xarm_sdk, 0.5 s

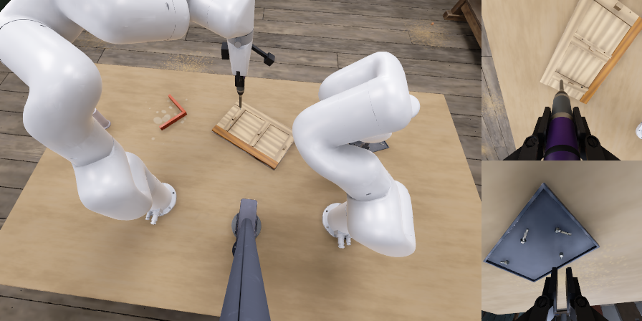R 422 -436 50, 32 -12 -94, 34 94 0, 11. L 468 77 228, 0 0 -100, -100 0 0, 29. Camera -100 7 785, 41 5 -91, 12 -99 0
right.set_servo_cartesian([421.7, -435.5, 50.1, -179.9, 19.8, 159.9])
right.set_gripper_position(105)
left.set_servo_cartesian([468.1, 76.8, 228.1, -179.8, -0.2, -89.8])
left.set_gripper_position(280)

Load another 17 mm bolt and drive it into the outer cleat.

right.set_servo_cartesian([422.5, -437.4, 32.8, -180.1, 20.2, 159.0])
right.set_gripper_position(76)
left.set_servo_cartesian([468.0, 72.3, 214.2, -179.9, -0.2, -89.9])
left.set_gripper_position(0)
